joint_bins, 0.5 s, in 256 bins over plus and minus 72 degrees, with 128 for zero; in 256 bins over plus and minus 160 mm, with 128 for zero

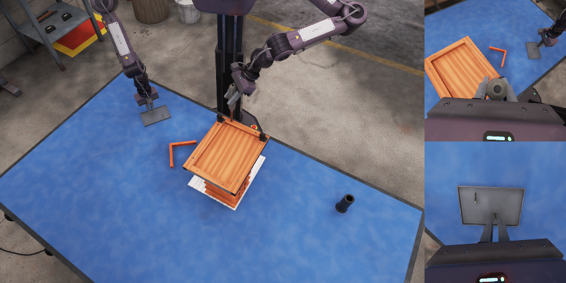R joints 56 55 -121 84 -29 -14 -107, 318 -347 34, -1 0 -100, 70 -71 0, 11. L joints 42 62 -62 122 -50 -18 70, 428 97 325, 30 -51 -81, -86 -50 0, 29. Torso joints 936. Base. Camera 1208 247 1186, -54 -16 -83, -23 97 -4

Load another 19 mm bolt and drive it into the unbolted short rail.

124 123 128 120 131 130 128 24 128 128 128 128 128 128 128 0 128 128 128 128
